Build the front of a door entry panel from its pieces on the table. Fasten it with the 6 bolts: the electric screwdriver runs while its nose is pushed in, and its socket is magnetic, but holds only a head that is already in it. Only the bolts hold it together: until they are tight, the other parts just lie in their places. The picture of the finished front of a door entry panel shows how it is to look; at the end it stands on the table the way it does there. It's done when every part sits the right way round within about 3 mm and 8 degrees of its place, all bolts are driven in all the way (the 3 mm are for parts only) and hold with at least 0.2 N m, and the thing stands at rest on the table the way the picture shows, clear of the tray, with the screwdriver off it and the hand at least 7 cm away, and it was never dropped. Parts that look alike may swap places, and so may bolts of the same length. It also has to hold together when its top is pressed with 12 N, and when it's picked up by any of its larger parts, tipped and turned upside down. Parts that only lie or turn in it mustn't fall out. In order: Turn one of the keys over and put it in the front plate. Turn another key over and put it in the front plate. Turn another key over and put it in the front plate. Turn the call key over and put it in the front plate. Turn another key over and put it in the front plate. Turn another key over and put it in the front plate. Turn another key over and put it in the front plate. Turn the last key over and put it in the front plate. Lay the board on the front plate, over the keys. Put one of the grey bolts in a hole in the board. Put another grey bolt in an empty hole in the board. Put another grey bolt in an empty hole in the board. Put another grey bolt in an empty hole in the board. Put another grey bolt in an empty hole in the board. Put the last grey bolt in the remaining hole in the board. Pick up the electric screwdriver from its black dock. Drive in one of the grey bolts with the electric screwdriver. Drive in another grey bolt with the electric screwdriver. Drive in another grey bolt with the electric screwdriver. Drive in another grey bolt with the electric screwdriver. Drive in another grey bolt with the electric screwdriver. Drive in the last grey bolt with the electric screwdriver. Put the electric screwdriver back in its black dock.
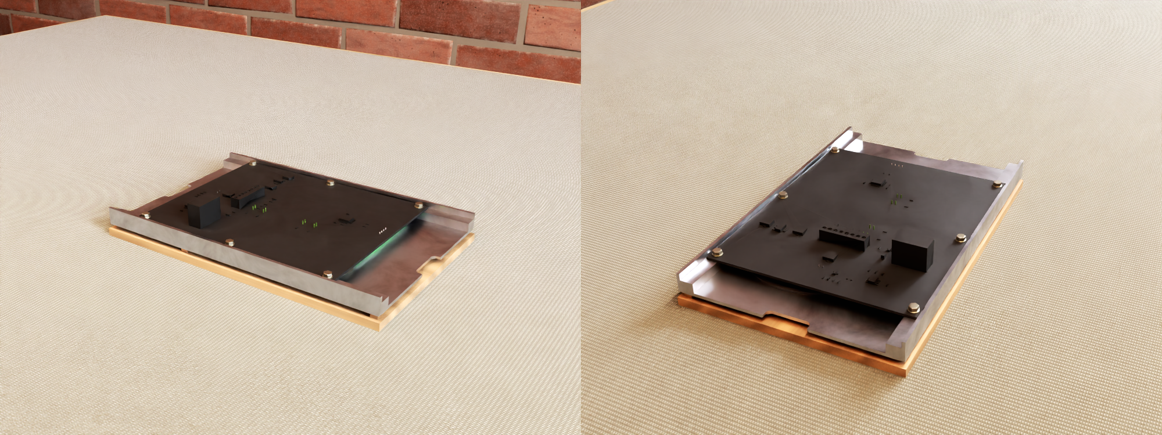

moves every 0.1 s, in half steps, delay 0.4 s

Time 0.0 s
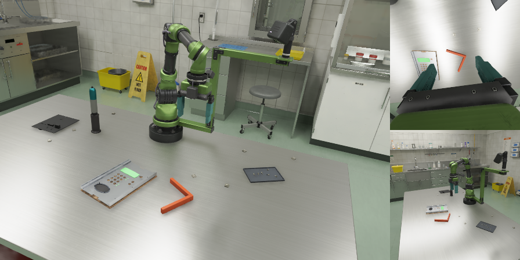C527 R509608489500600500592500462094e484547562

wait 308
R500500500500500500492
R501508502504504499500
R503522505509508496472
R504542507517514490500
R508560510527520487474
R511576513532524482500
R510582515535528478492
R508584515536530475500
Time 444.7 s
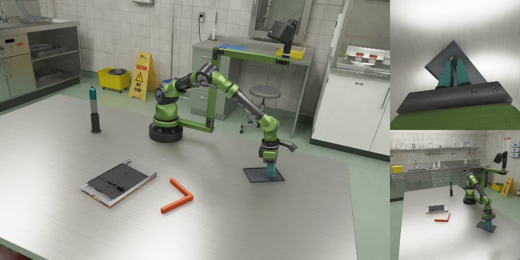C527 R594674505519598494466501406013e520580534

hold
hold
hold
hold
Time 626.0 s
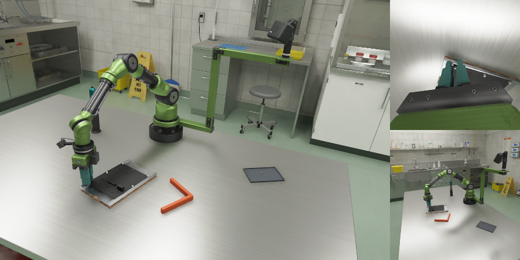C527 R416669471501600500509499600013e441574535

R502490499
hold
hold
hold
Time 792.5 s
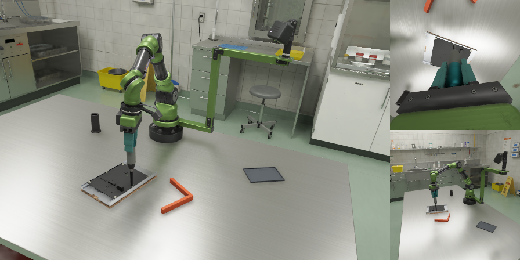C527 R456630469495600501493500400031e465556544

R501504498
hold
hold
hold
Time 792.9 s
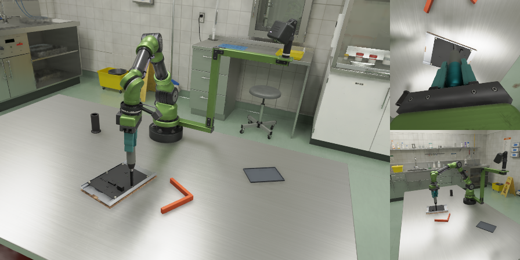C527 R456630469495600500493500400031e465556545

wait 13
R500502500
R500498500
R498492499
R496486499
R494484500
R492486500
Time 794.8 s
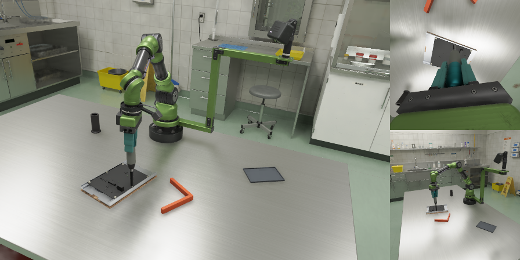C527 R456630469495600501493501400031e465556544

R490490499
R492492500
R494496500
hold
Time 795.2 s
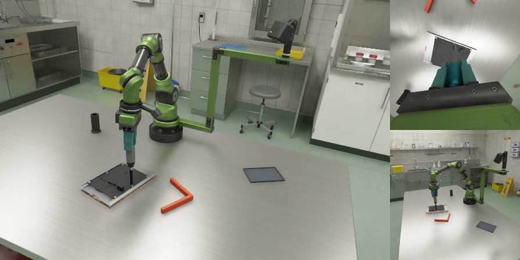C527 R456628469495600501493501400031e465556545

hold
hold
hold
hold
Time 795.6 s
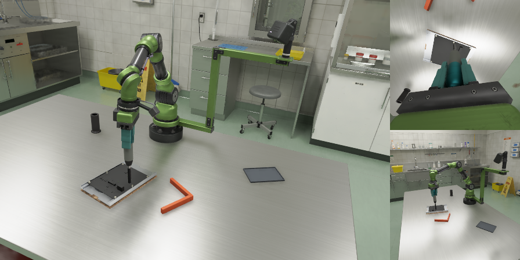C527 R454627469495600501493500400031e464556545

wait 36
R504500501
R510504501
R514508502
R512510501e496500501
R506508502
R500506500
hold
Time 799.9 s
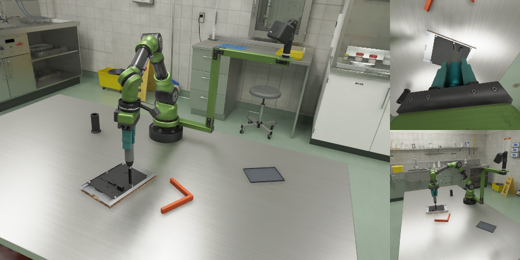C527 R456628469495600501493500400031e465556545

R501502498
hold
hold
R502500501
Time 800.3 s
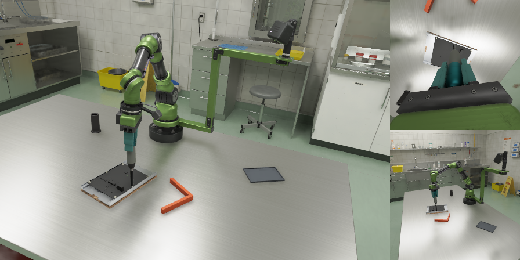C527 R456630469495600501493500400031e464556545

hold
R501500502
hold
hold
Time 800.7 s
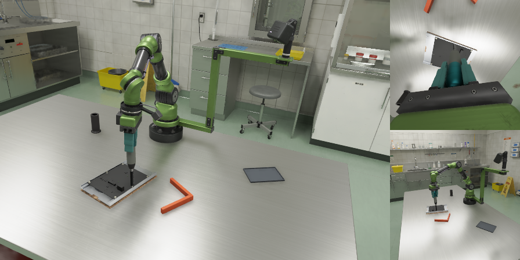C527 R456630469495600501493501400031e464556544

R498498499
R498498499
R498500499
R501500498
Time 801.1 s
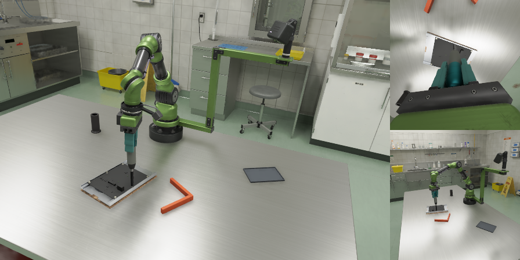C527 R457630469495600501493500400031e464556545

hold
hold
hold
hold
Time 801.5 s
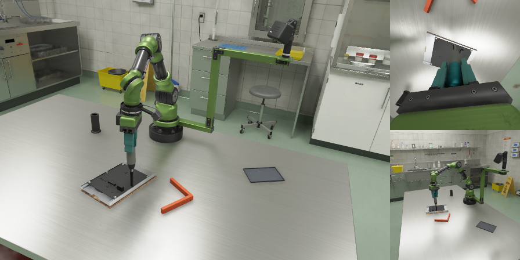C527 R456630469495600501493500400031e464556544

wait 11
R500500500
R500502500
R500506500
R500508500
R500510500
hold
R500508500
R500508500
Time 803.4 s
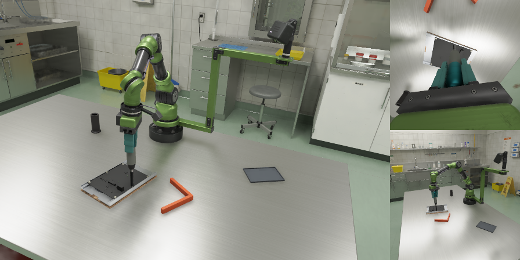C527 R456631469495600501493501400031e464556544

R500510500
hold
R500510500
R500510500
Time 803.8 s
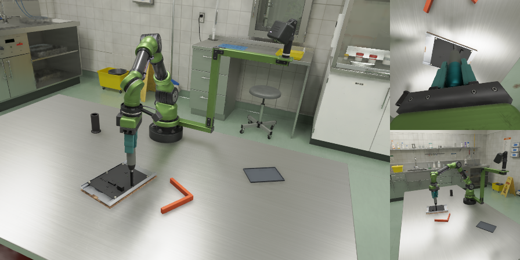C527 R456631469495600501493501400031e464556544

R500512500
hold
hold
R500510500
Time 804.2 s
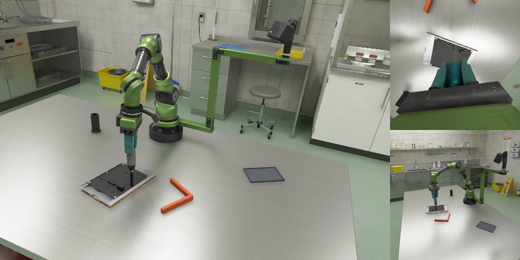C527 R456631469495600501493501400031e464556544

hold
R500510500
hold
hold
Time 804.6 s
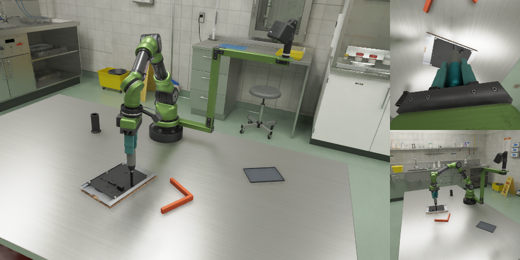C527 R456632469495600501493501400031e464556544

hold
hold
hold
hold
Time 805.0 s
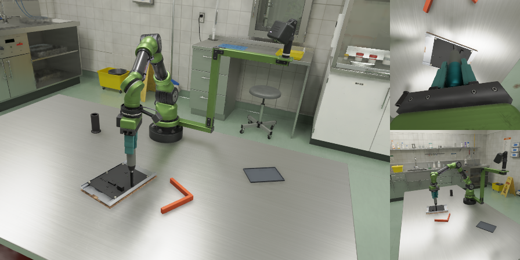C527 R456632469495600501493501400031e464556544

hold
hold
hold
hold
